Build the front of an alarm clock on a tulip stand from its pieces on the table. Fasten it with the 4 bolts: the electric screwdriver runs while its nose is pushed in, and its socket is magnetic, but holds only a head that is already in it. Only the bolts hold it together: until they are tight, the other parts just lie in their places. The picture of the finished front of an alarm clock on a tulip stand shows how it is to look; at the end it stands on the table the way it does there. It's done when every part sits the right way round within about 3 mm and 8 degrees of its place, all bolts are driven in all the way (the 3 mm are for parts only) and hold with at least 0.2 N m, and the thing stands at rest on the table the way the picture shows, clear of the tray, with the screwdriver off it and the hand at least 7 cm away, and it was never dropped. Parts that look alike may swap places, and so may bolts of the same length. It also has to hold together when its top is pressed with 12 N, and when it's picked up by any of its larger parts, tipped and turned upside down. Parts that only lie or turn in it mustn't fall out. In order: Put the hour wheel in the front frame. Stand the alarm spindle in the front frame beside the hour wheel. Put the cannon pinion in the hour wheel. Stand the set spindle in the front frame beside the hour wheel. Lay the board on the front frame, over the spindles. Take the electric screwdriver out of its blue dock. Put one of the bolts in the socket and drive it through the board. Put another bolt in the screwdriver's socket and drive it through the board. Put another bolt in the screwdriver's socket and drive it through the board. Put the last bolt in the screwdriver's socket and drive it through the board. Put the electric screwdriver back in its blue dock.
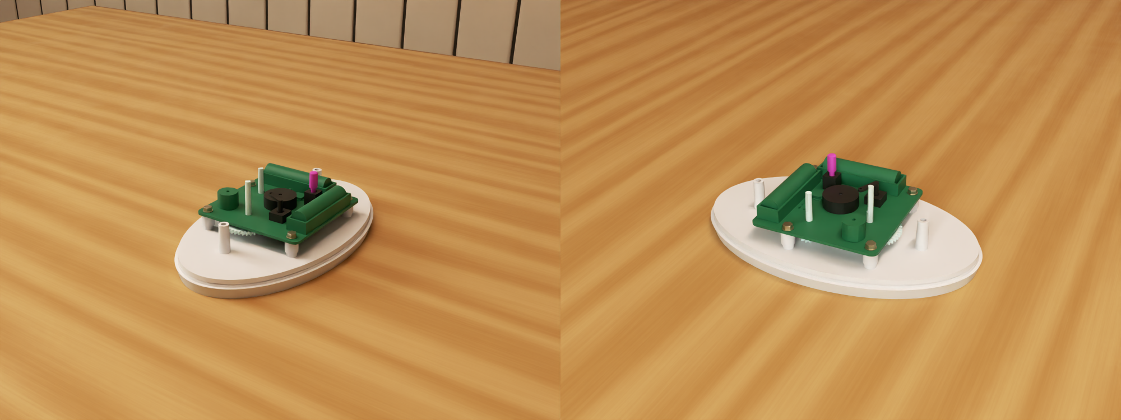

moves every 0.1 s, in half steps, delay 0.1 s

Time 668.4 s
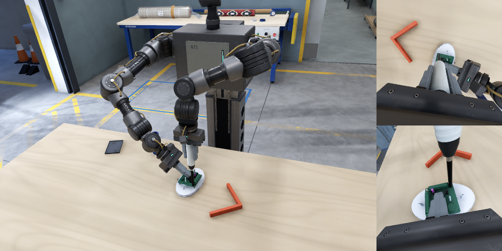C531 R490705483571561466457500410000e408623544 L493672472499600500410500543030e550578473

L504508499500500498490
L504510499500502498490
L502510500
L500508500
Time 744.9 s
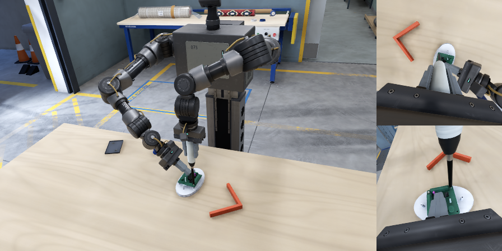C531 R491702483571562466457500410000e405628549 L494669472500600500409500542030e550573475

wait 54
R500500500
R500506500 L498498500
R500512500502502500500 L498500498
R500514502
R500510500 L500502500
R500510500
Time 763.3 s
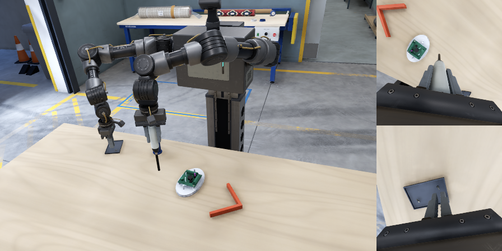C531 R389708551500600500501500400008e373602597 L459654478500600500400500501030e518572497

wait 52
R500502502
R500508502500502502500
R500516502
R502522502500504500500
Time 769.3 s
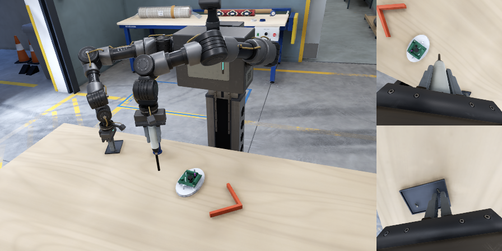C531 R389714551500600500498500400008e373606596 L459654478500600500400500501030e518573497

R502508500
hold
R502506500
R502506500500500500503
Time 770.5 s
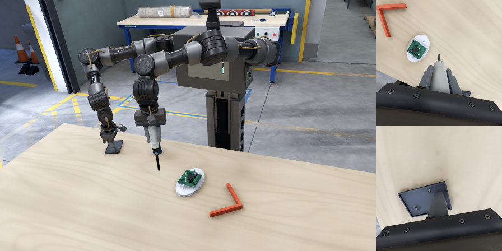C531 R390715551499600501498501400000e374606595 L459654478500600500400500501030e518573497

R504506501500500498500
hold
hold
hold
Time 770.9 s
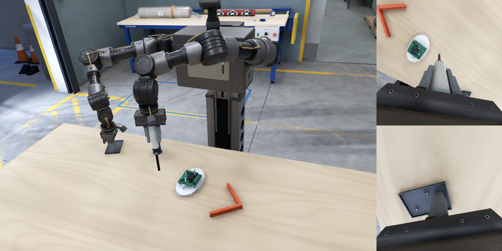C531 R390715551499600500497500400000e374606595 L459654478500600500400500501030e518573497

hold
R502506502500500500514
R502506502500500500510
hold
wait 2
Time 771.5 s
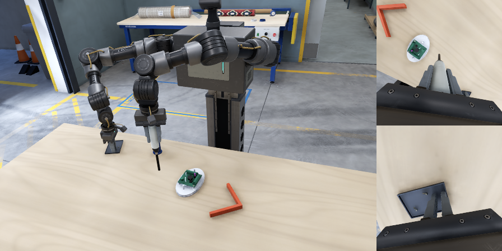C531 R390715551499600500497500400010e374606595 L459654478500600500400500501030e518573497

R501498504
R499490504
R494478501
R491470498
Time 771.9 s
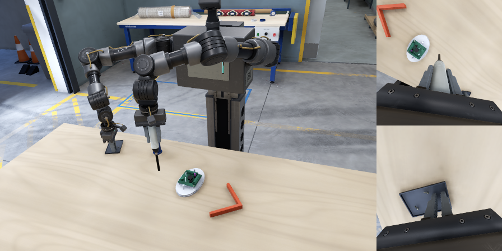C531 R390713551499600500497500400010e373605596 L459654478500600500400500501030e518573497

R489470496
R490476500
R492482500
R496488499
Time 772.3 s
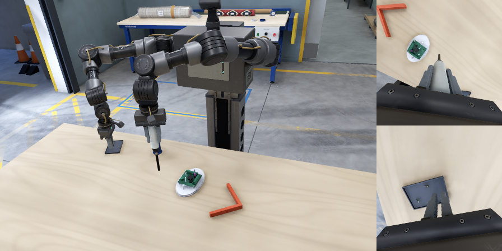C531 R388708551499600500497500400010e373602598 L459654478500600500400500501030e518572497

hold
R500498500
hold
hold
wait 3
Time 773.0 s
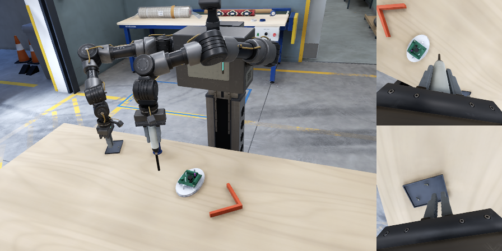C531 R387707551499600500497500400010e373602598 L459654478500600500400500501030e518573497

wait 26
R500498502500504500503
R499498504502518498500
R500498510503534497500
R501498514505550497496
R501498516505560495500
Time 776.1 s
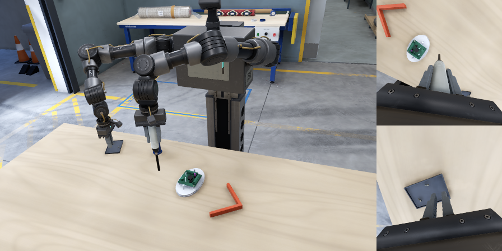C531 R387707552501600502481502402013e373602599 L459654478500600500400500501030e518573497

R500498518505568495500e499500513
R502498518507570496500 Le502500498
R502498518508570498500e498500509
R500498520510568498500
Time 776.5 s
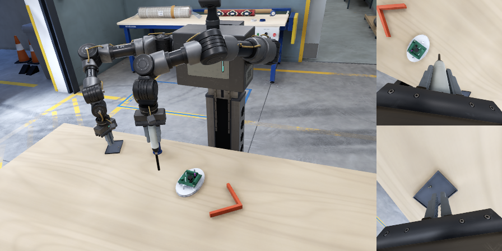C531 R387707556505600505438507422008e372603602 L459654478500600500400500501030e518573497

R500494518510570498500
R500498520512570498500
R502498518512572498500
R500496518512570499500
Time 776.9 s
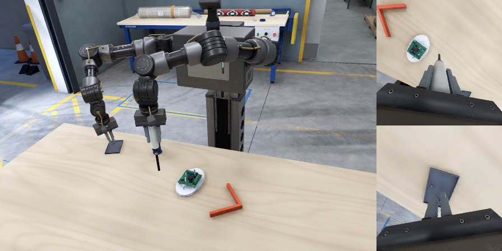C531 R387706559510599509408513463008e372604604 L459654478500600500400500501030e518573497

R502498518513570501500
R500496518515570501500
R502496518515570501500
R502496518516568501500e499498506
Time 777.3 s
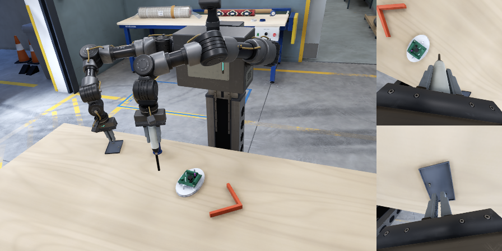C531 R387706563515598511402514513008e372605607 L459654478500600500400500501030e518573497

R500498518517568503500
R499498516517566505500
R500498518517564505500
R500502518517558503500
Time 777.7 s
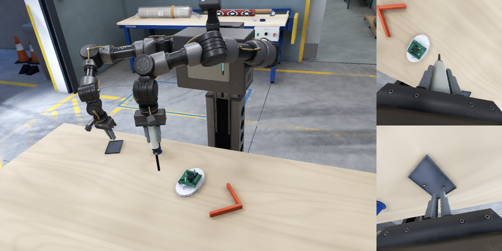C531 R387705567519597515419507559008e371606609 L459654478500600500400500501030e518573497

R501506512513546501500
R502510508509532502500
R501510504504518501500
R500506502
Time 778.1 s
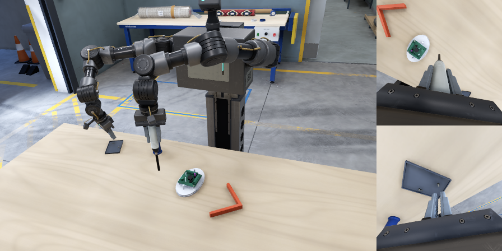C531 R387707569523596516440500580008e371608609 L459654478500600500400500501030e518573497

hold
R500500500500500502500
R500500500
R502500500500500500500
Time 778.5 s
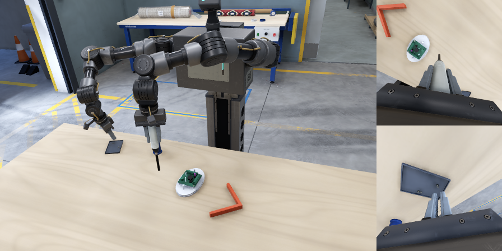C531 R387708569522596516442500581008e371608609 L459654478500600500400500501030e518573497

hold
hold
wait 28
R500500500
R502508500503502495500
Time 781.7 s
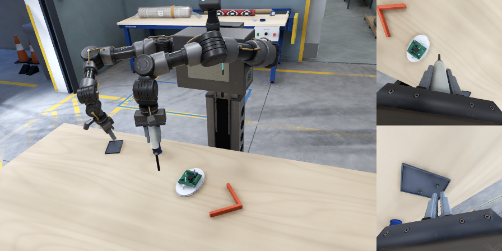C531 R387708569523596516442500581008e371608609 L459654478500600500400500501030e518573497

R502514502506504491500
R502518502510506488500
R502518502508506488500
R502518500505504493500
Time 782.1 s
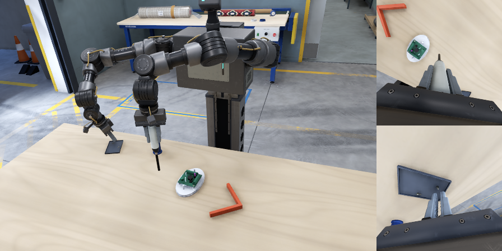C531 R388711569531593520445500583008e372610605 L459654478500600500400500501030e518573497

R502516502
R502512502
R500510502
hold
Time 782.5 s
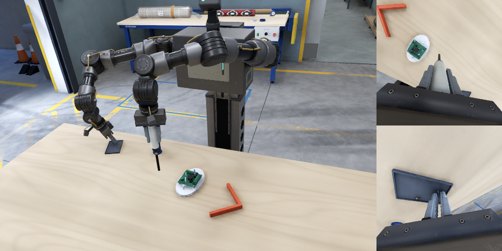C531 R388714570532592521445500584008e372612604 L459654478500600500400500501030e518573497

hold
R500500500500500500503
R500500500500500500503
R500500500500500500503
R500500498500500500496
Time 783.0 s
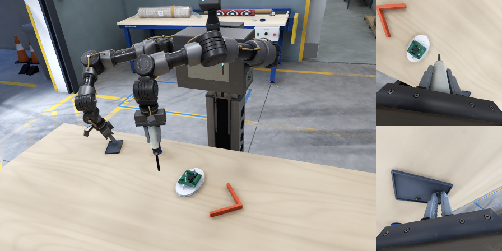C531 R388714570532592521445500584011e372612603 L459654478500600500400500501030e518573497

R498500498
R497500497
R495500497
R495500497
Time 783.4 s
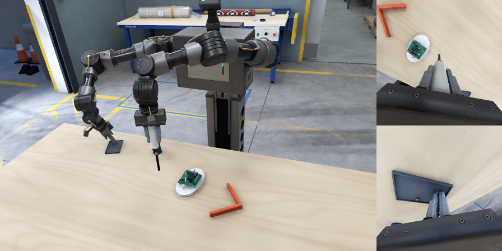C531 R387714569532592521445500584004e372612603 L459654478500600500400500501030e518573497

R495500497499500504500
R498502498491500514500
R498504498485500524500
R498504500480500529500
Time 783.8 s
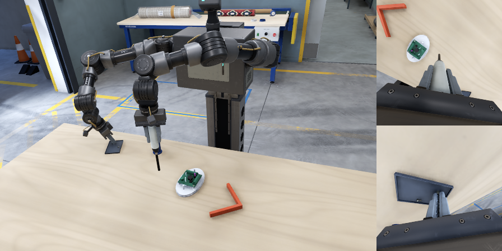C531 R387714569526595517445500584004e372611607 L459654478500600500400500501030e518573497

R498504500480500531500
R498506500480500531500
R500504500483500526500
R500504500489500515500
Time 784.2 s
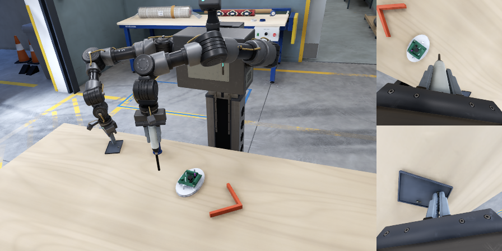C531 R386715568504600503445500584004e371611616 L459654478500600500400500501030e518573497

hold
hold
R500502500502500500495
hold
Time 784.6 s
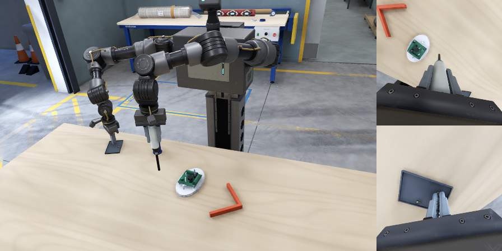C531 R386715568500600500445500584004e371611617 L459654478500600500400500501030e518573497

hold
hold
hold
hold
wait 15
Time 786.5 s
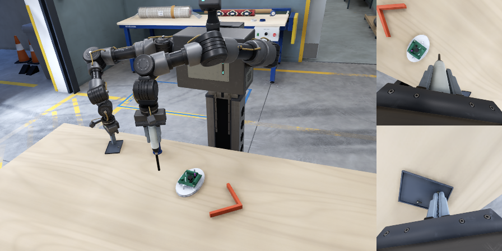C531 R386715568500600500445500584002e371611617 L459654478500600500400500501030e518573497

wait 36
R502492500500500498500
R505480495500496498500
R513470483496488493500
R526468468493478487500
R541474451488466482500
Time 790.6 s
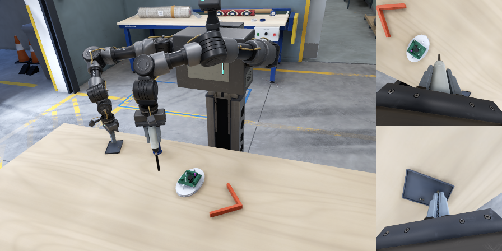C531 R388711566504600499441503580002e371609617 L459654478500600500400500501030e518573497

R553482433483454477500e500494473
R562488424476448474500
R566490416472446473500
R567492418470446474500
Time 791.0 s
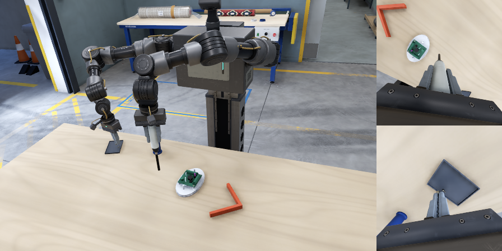C531 R399707552522597490420524555002e372610610 L459654478500600500400500501030e518573497

R564490417466446476500
R565490419462448477500e505512458
R565488419459450478500
R563488419457452480500
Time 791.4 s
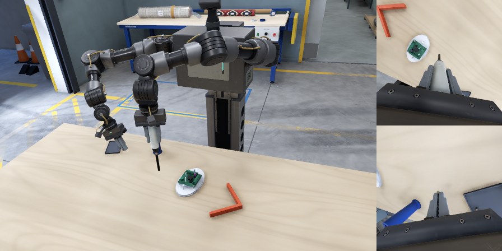C531 R412705535543588480413546514002e373613601 L459654478500600500400500501030e518573497

R564488417454454483500
R565488419452458484500
R565486419450460484500
R565484419448462485500
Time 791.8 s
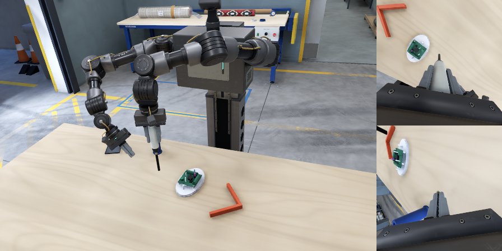C531 R426703518562573470422554469002e376619592 L459654478500600500400500501030e518573497

R565486419446464487500
R565486419442466488500
R563486419440470488500
R563486419438474489500
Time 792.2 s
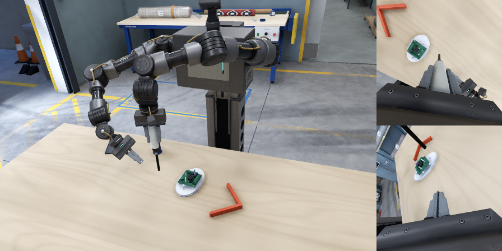C531 R439700501577553464440540431002e382628581 L459654478500600500400500501030e518573497

R563486419439478490500
R560486426445482491500
R556488435454486493500
R549492451466492495500
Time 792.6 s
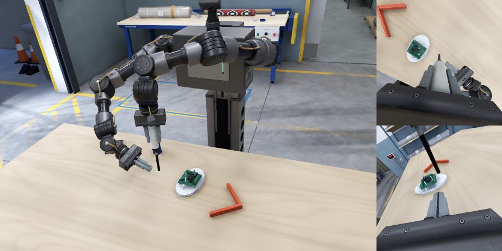C531 R451697485586531459454511412002e391638569 L459654478500600500400500501030e518573497

R542496467481496498500
R529498482492500500500
R516498490496500499500
R507498496
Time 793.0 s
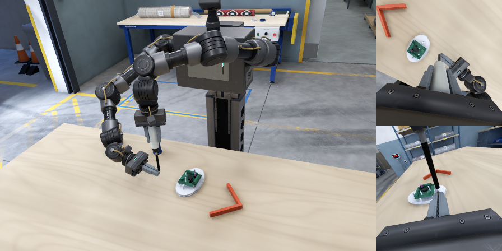C531 R459696478587525458457500410002e396641565 L459654478500600500400500501030e518573497

R504498499500500500500
hold
hold
hold
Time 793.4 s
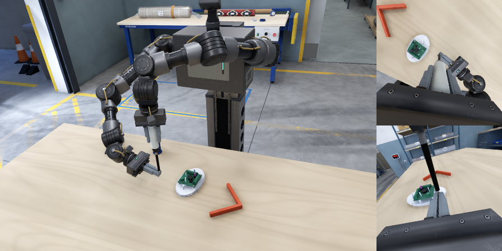C531 R460696478588524458457500410002e396641565 L459654478500600500400500501030e518573497

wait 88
L502500502
L504502499
L504504499
L502506500
L500506502
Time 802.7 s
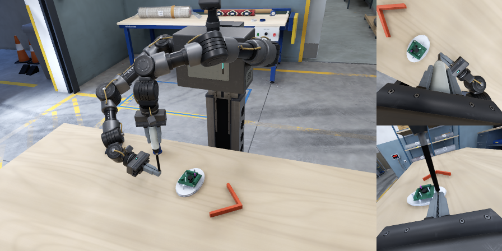C531 R460696478588524458457500410002e396641565 L459655478500600500400500501030e519574496

L500504502
hold
L502502500
hold
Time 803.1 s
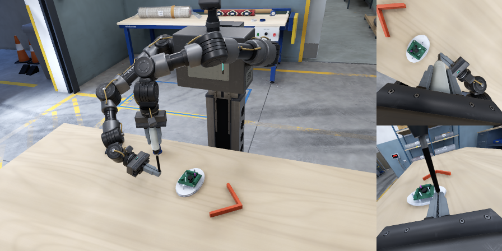C531 R460696478587525458457500410002e396641565 L459656478500600500400500501030e519574496

L500502500
L500502502
hold
hold
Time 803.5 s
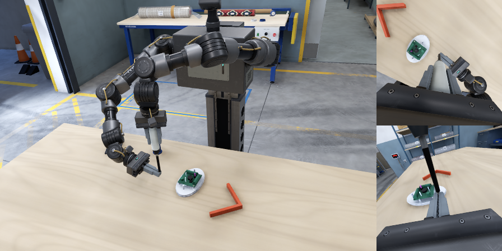C531 R460696478587525458457500410002e396641565 L459656478500600500400500501030e519574496

hold
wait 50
L500504500
L500506500
L500508500
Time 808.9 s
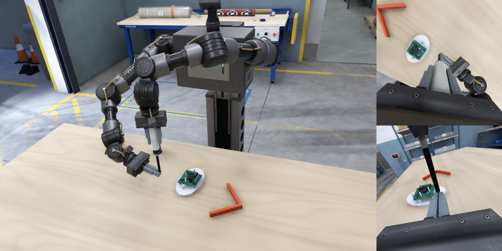C531 R460696478587525458457500410002e396641565 L459656478500600500400500501030e518574496

L502508500
L502508502
hold
hold
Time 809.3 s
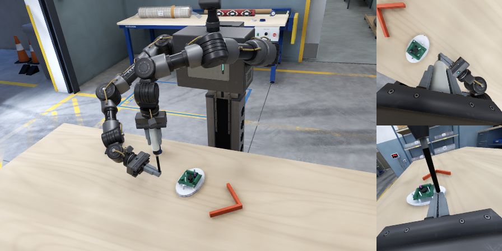C531 R460696478587525458457500410001e396641565 L459657478500600500400500501030e519574496

hold
hold
hold
hold
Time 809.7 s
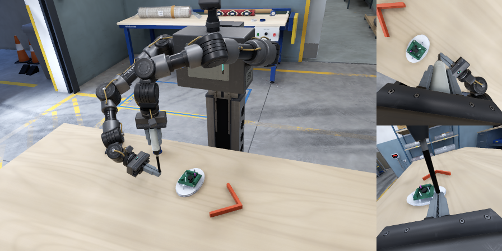C531 R460696478587525458457500410002e396641565 L459657478500600500400500501030e519574496

L502502500
L502498500
L500496500
hold
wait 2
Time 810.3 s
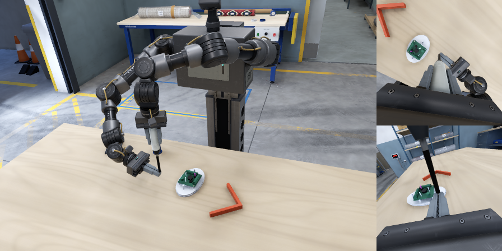C531 R460696478587524458457500410002e396641565 L459656478500600500400500501030e519574496

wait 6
L502500500
hold
hold
hold
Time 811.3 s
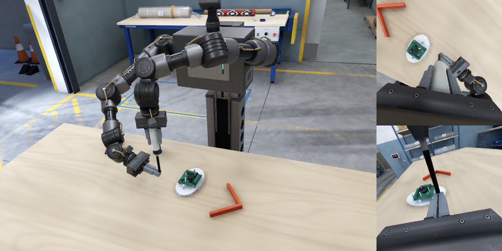C531 R460696478587525458457500410002e396641565 L459656478500600500400500501030e519574496

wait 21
R500500500500500500514
R500500500500500500508
hold
hold
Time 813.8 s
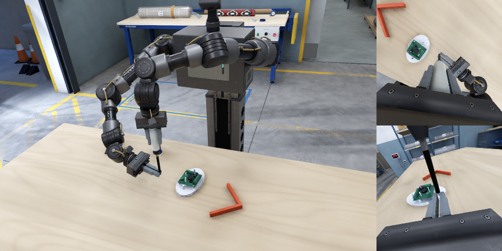C531 R460696478587525458457500410010e396641565 L460656478500600500400500501030e519574496

R500500502
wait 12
R498498502 L502496502
R489496506 L507484505500504500500
R482494510 L516472509500508500500
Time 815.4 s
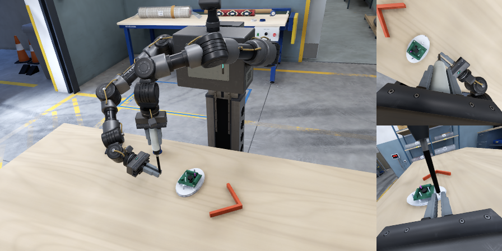C531 R459696478587525458457500410010e395641566 L460656478500600500400500501030e519573496

R484492512 L532466518500516500500
R496494509500500502500 L549472527500524500500
R522498506504500507500 L564490533500532500500
R547502502507500513500 L573512536502536500500
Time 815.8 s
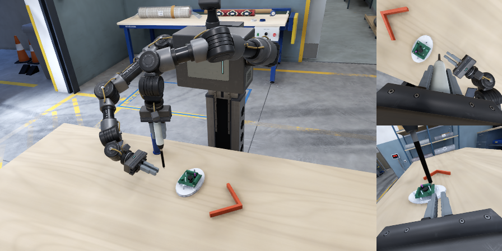C531 R457695480587526458457500410010e393639567 L467651482500600499401500515030e530567490

R572506501508500517500 L571534536502536500500
R584510501510500520490 L562548534502530500500
R584512503510500520500 L545556527502522500500
R574514503508500519500 L530556516502516500500
